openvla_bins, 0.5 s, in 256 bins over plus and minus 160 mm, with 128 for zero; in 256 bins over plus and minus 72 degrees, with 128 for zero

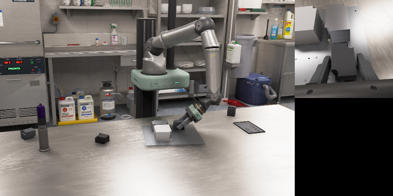R 158 138 1527, -77 63 11, -10 -28 95, 49. Base. Camera 595, 2 -96 -29

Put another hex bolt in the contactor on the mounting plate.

136 106 123 128 128 128 113 128 128 128
